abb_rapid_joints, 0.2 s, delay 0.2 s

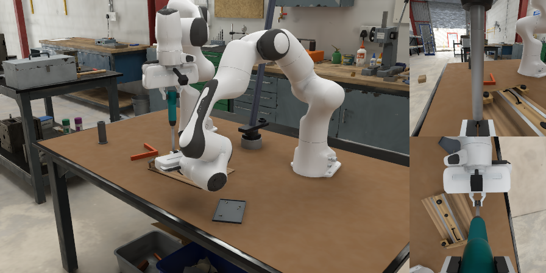R joints 44 20 -3 87 2 72 -35, 560 81 365, 1 2 -100, 97 -26 0, 34. L joints 24 41 -20 113 93 104 27, 562 88 149, -24 -97 1, -97 24 -1, 2. Camera 1456 1134 686, -67 -67 -33, -70 71 -1
T_ROB_R: MoveAbsJ [43.8,19.7,-3.1,87.3,1.7,72.1,-34.5], vmax, fine, tool0;
T_ROB_R: g_MoveTo 34.2;
T_ROB_L: MoveAbsJ [24.5,41.4,-19.7,112.9,92.6,104.1,26.9], vmax, fine, tool0;
T_ROB_L: g_MoveTo 1.9;

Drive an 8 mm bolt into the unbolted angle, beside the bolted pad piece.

T_ROB_R: MoveAbsJ [43.8,19.8,-3.1,87.2,1.6,72.3,-34.5], vmax, fine, tool0;
T_ROB_R: g_MoveTo 0.2;
T_ROB_L: MoveAbsJ [25.5,41.7,-20.8,112.9,93.1,104.7,26.9], vmax, fine, tool0;
T_ROB_L: g_MoveTo 16.9;
